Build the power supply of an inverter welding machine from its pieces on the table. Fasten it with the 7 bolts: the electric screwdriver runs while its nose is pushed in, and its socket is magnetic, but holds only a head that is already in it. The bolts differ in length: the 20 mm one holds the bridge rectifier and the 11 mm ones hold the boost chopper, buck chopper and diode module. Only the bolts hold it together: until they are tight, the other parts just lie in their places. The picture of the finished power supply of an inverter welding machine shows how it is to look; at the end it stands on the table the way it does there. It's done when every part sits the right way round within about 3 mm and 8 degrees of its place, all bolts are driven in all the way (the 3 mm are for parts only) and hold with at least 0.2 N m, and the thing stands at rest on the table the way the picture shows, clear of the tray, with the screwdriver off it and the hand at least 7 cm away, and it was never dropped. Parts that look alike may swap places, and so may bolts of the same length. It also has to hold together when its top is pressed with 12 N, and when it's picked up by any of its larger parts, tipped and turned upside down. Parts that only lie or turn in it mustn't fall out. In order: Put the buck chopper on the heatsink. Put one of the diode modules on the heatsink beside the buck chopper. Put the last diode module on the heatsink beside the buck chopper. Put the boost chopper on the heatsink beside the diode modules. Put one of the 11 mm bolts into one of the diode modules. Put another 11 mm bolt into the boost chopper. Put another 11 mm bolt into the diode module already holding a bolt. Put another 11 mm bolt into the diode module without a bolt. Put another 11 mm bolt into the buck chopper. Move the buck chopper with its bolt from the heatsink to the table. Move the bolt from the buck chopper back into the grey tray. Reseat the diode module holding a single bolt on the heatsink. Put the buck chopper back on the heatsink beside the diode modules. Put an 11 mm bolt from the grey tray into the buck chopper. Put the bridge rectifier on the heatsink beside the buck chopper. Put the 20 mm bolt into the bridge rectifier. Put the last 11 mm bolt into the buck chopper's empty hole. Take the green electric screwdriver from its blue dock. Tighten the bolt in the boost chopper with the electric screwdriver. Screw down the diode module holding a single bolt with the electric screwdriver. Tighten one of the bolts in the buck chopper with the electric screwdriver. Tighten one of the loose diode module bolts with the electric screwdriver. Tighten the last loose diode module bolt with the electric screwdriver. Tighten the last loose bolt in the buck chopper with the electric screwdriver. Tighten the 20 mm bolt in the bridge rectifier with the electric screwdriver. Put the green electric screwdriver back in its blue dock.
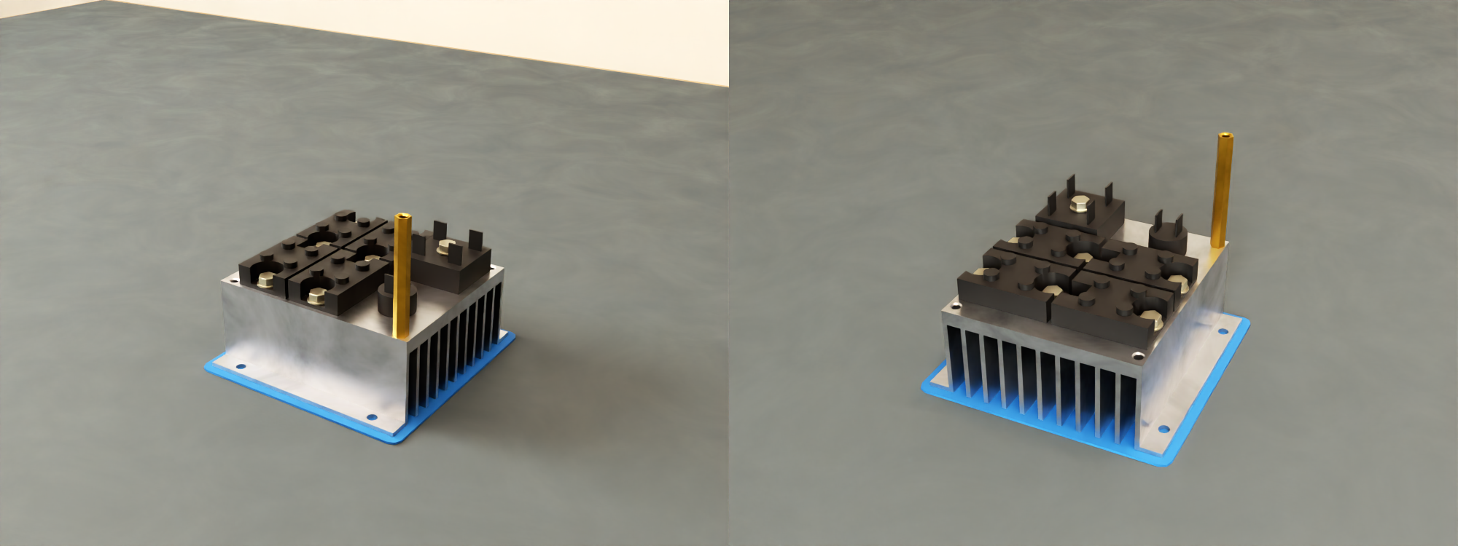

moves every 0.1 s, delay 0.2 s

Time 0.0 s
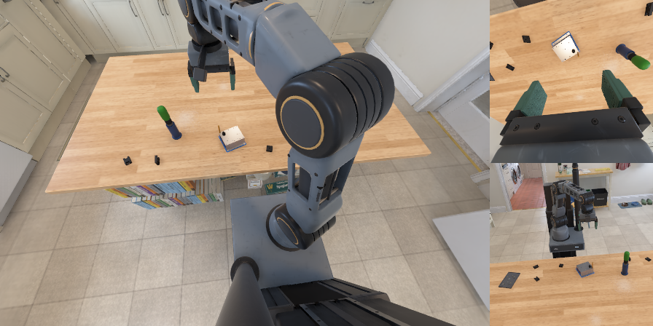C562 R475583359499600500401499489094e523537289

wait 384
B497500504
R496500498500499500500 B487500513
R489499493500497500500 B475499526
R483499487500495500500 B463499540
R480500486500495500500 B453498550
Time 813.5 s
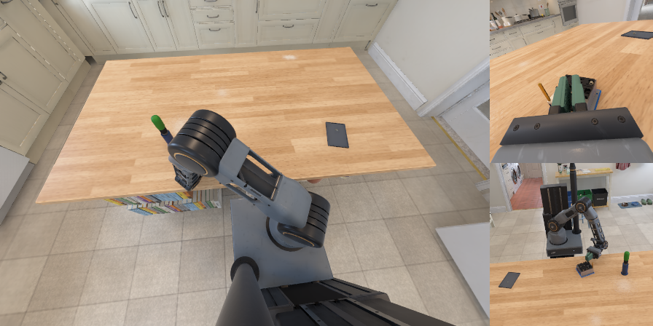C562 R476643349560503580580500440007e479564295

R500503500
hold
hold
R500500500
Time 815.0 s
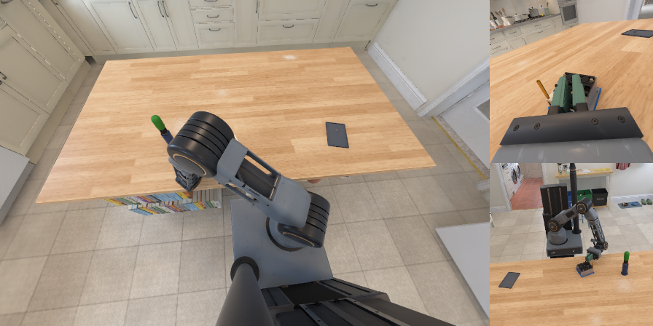C562 R475644349560503580580500440013e478566295

hold
hold
hold
hold
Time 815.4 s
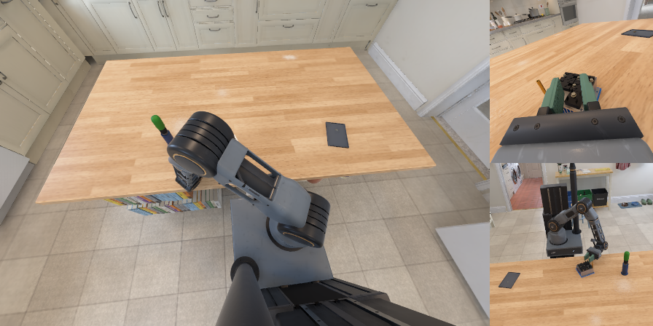C562 R475644349560503580580500440030e478566295

hold
hold
hold
hold
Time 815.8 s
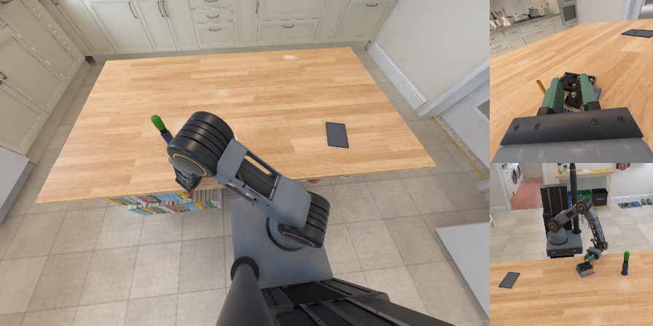C562 R475644349560503580580500440030e478566295

hold
hold
hold
hold
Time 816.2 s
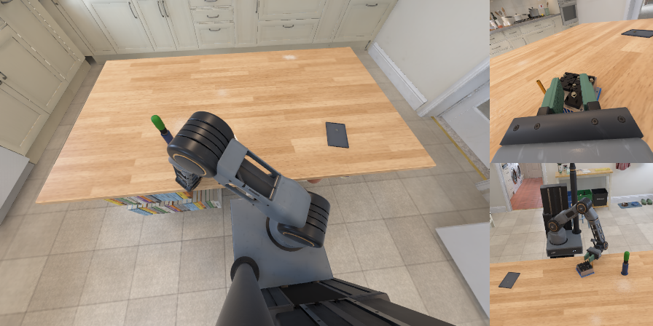C562 R475644349560503580580500440030e478566295

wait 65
R500499500
R500497500
R502494500500501501500
R505491501501502502500
R510489502501505505504
R518489504501509508500
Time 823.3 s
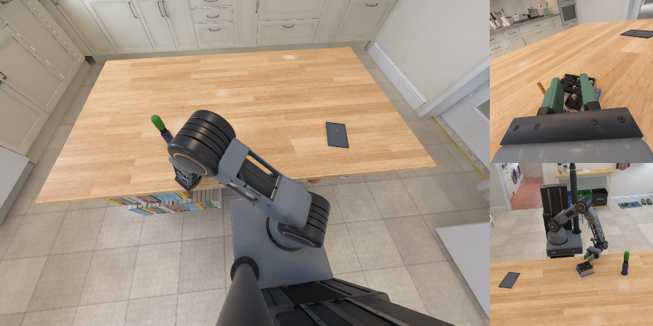C562 R476642349560504580580501439030e478565295

R525490505502513512500
R533493507504517516500
R537494508506521518500
R539495508507523519500
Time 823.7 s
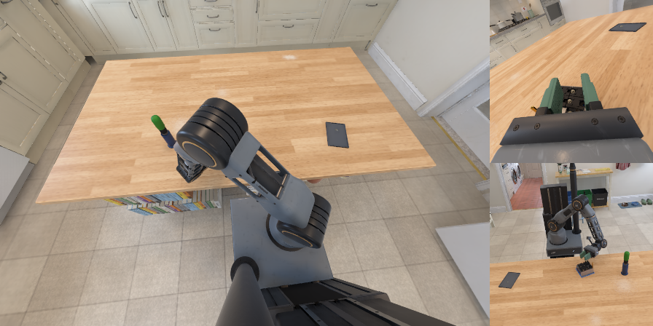C562 R485638351571511570569514428034e484559296

R539495507508525520500
R539495506510526520500
R538495507511527519500
R538497507512529518500
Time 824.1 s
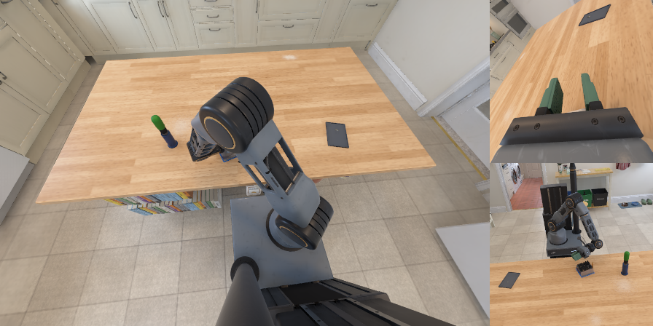C562 R501636354585528544533538413034e494553301

R538500507512530517500
R537501507513530516500
R536501507514530515500
R536502509515531514500
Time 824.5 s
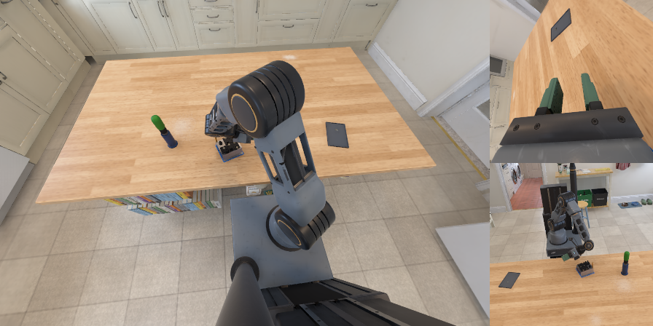C562 R518635357588546513483555419034e506549306

R536502510515532513500
R536502509515533512500
R536502509516533511500
R536502510516533510500
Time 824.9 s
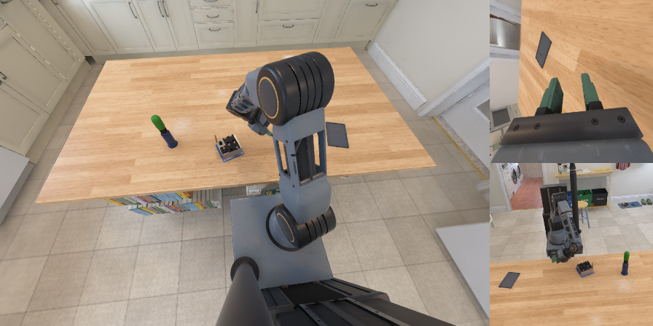C562 R533636361576563485439562451034e517547310

R535502510516533509500
R534502510516533508500
R534501511516533507500
R534500512515533506500
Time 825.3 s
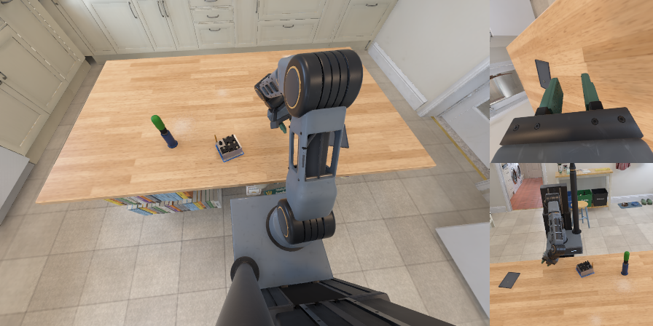C562 R548637365554579469418557503034e529547313

R535500512515533505500
R536502512515532505500
R536503511514531505500
R536503511513532505500
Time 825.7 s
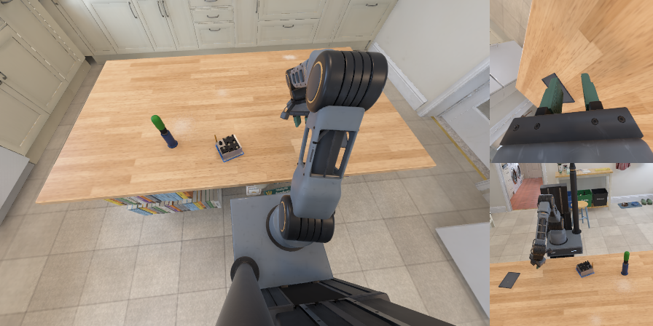C562 R563638370530590468428544554034e539548315

R535505512512532504500
R534509513512531504500
R532513513511530504500
R533514512510530505500
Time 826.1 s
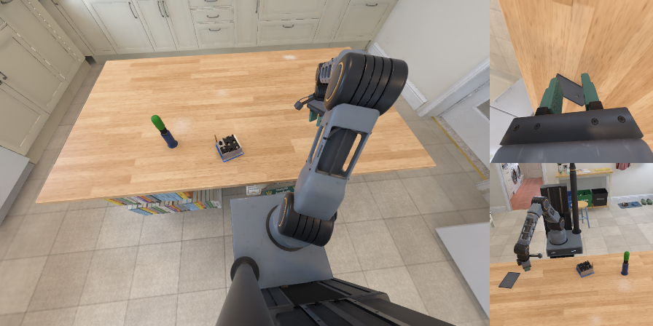C562 R578640376510597476460526588034e549550316

R534515512509529505500
R535515512509529505500
R533514511509529504500
R530514510508526504500
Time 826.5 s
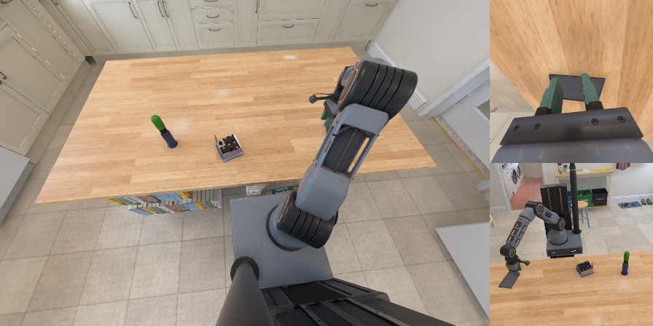C562 R592646381494599489502511599034e560556319

R526515509507522504500
R521514508506517503500
R515511505504512502500
R507508503502506501500
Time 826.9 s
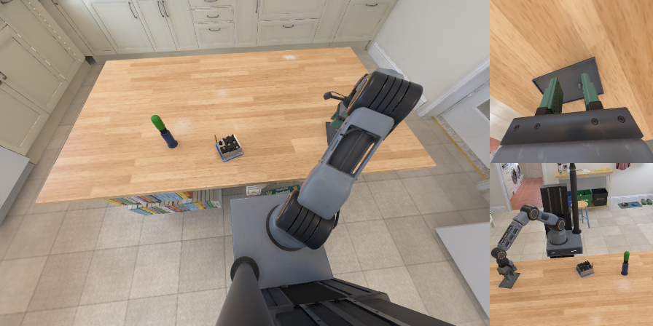C562 R605652385486599504538502593034e569562321

R503506502501502500500
hold
hold
hold
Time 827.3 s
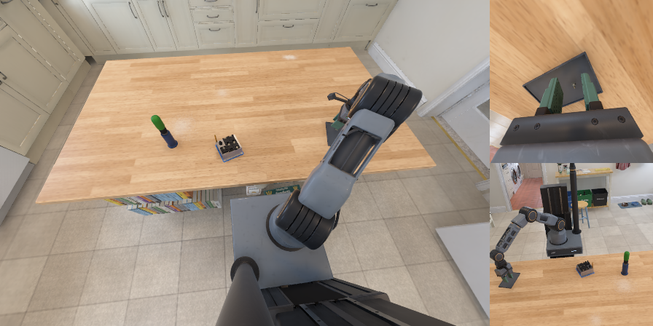C562 R608655387486599508545500589034e572566322

hold
R500500500
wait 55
R500502500500501500500
R500504500500501500479
R500506501500502500500
R501509501500503500500
R501511501500503500500
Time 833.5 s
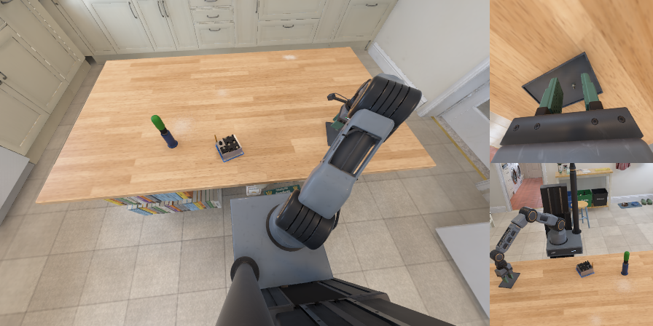C562 R608656387486599508546500589034e572566322

R500510501500502500500
R500508501
R500506500500501500500
R500505500
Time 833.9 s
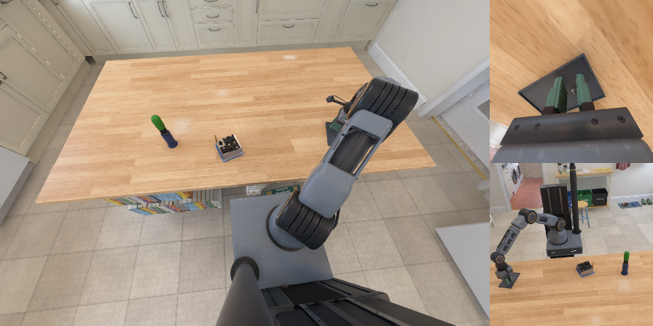C562 R608660387486599508549500587015e573568323

R500503500
R500502500
hold
hold
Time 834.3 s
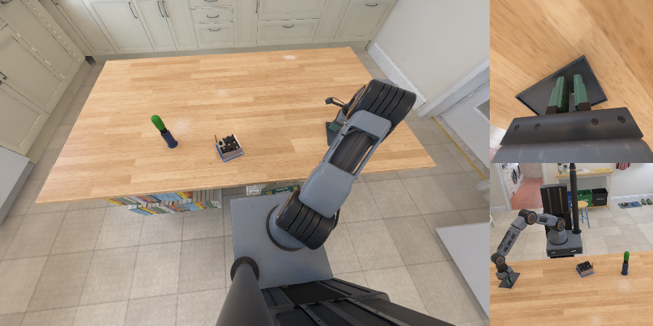C562 R608662387486599508550500587013e573569324

R500500500
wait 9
R500500500500500500487
hold
hold
hold
hold
hold
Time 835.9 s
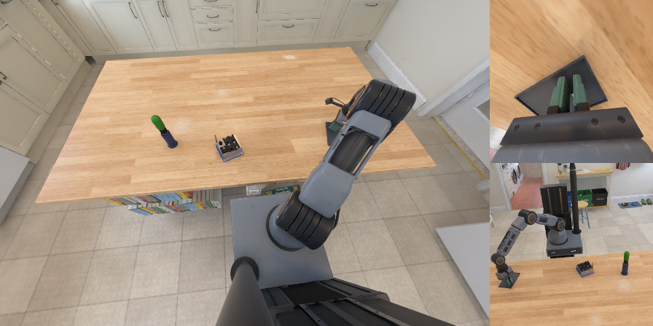C562 R608662387486599508550500587008e574569324

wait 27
R500498500
R499495500
R495488498501499501500
R489483496501499503500
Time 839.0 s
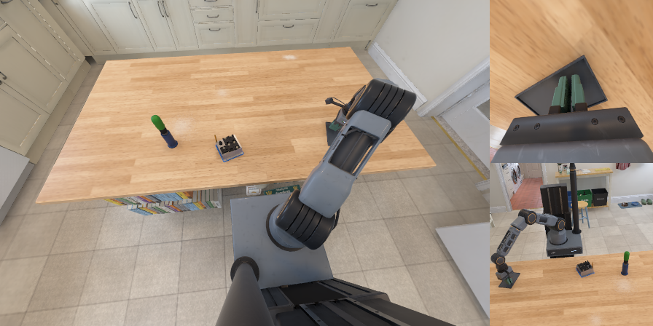C562 R608662387486599508550500587007e573569324

R480477494502498507500
R471472492503497510500
R463469489505495513500
R456469487507495515500
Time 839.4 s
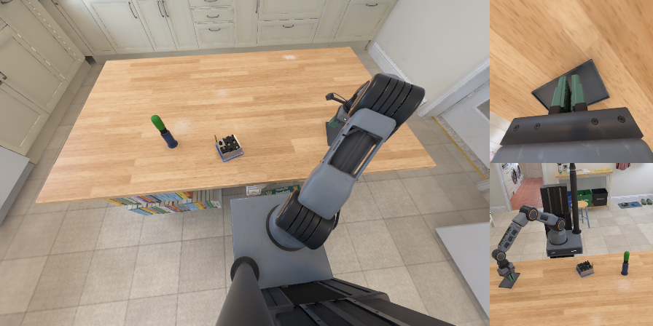C562 R602654385479597511548501588007e571564321

R453470487507495516500
R450471486508494517500
R448477485508494518500
R446483484507494518500
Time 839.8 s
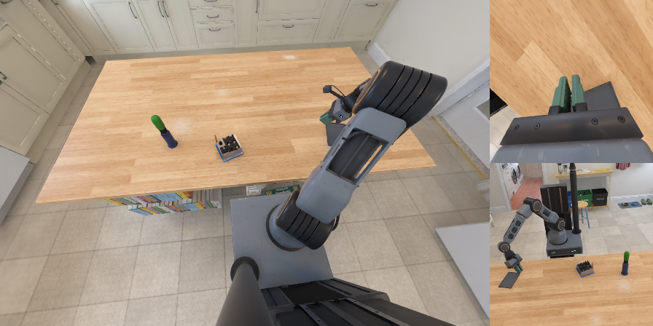C562 R583641380459589518541501591007e565553312

R444489483506494519500
R443493483505494519500
R443496483505495519500
R442498483505495519500
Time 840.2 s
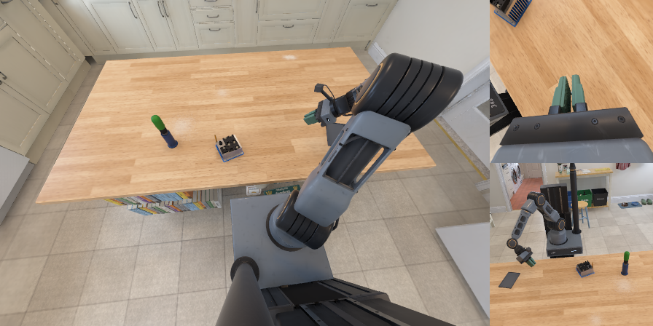C562 R560634373436574522533501594007e558546306

R443498483504496519500
R445497484504496519500
R445497483504496518500
R445498482504496517500
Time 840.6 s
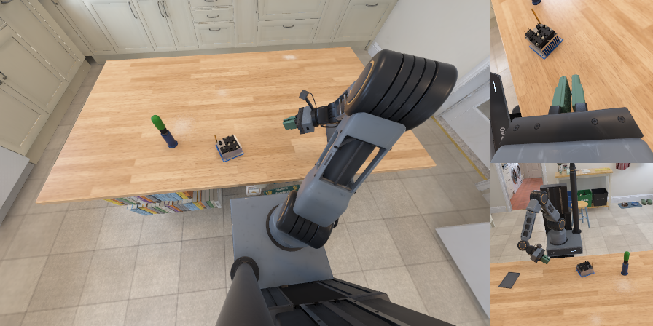C562 R536633366418552521526502596007e553544304

R445499482504496516500
R446501483503496515500
R446505483503496514500
R446509483502496512500
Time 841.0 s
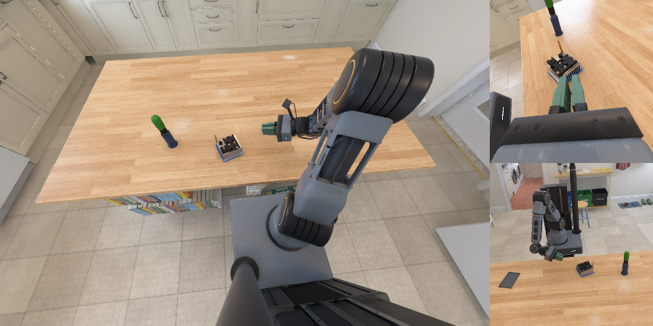C562 R513632359406530519520502598007e548544307

R451512484502496510500
R456513485502496508500
R467513488502498506500
R477513491502498504500
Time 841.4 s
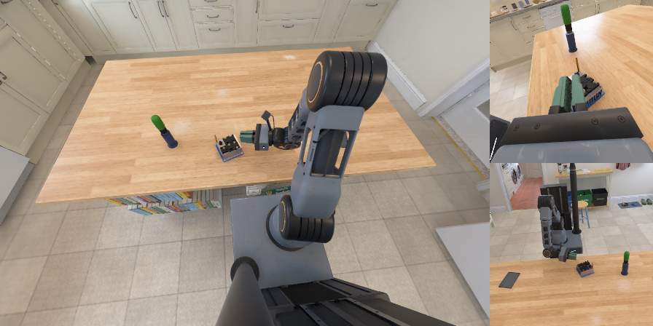C562 R491636352402514514514501599007e540548316

R488511495
R495510498
R498507500
R500504501
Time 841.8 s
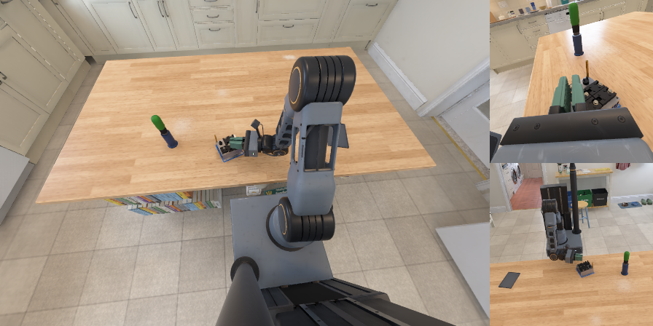C562 R482641349401509512512500599007e533554322

hold
R501501500
hold
hold
hold
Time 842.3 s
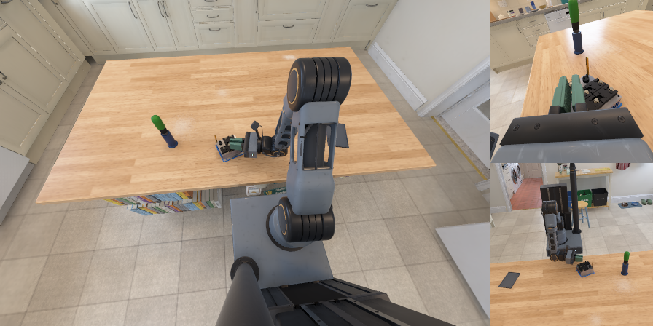C562 R482642349401509512512500599007e533555324

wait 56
R500501500
R500502500
R499503500
R499504499
R500505498
R501506499
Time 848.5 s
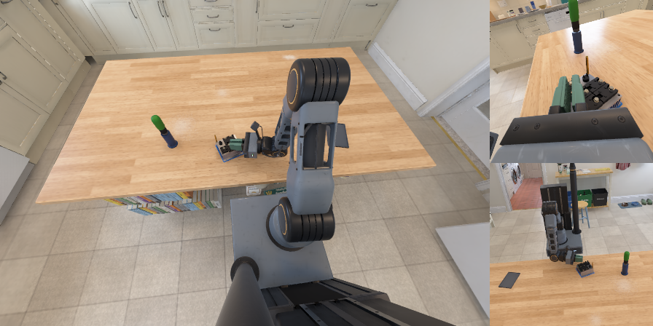C562 R482643349401509512512500599007e533556325

R501505499
R500504500
hold
R500501500
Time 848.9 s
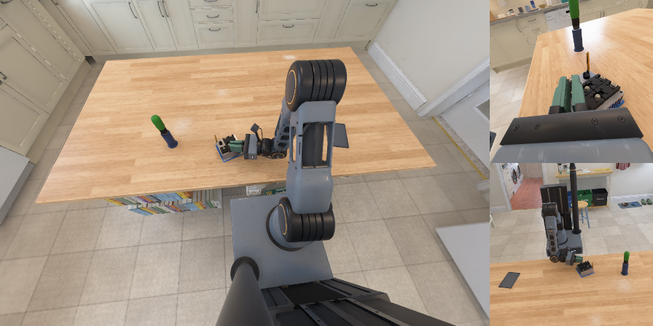C562 R482645348401509512512500599007e533558327

R500501500
hold
hold
hold
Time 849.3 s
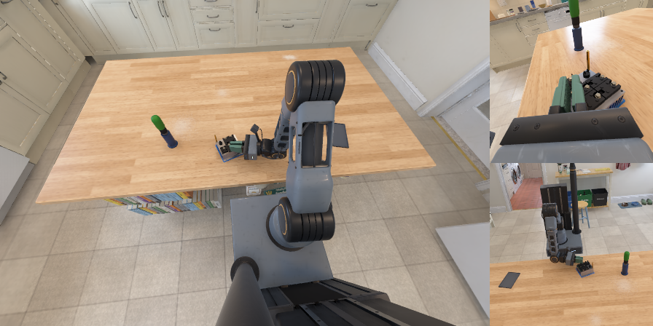C562 R482646349401509512512500599007e533558327

hold
hold
hold
hold
